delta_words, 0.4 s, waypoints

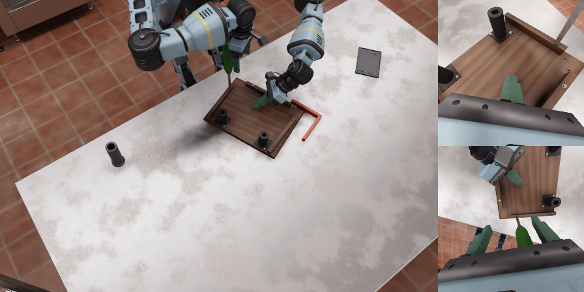R 89 1003 900, 7 100 -4, -41 -1 -91, 84. L 154 1168 821, -68 71 -20, -4 23 97, 0. Base. Camera 1961, 1 88 48, 100 -1 0

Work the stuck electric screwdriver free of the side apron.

R right 0 L down 1 open 1 B500500500
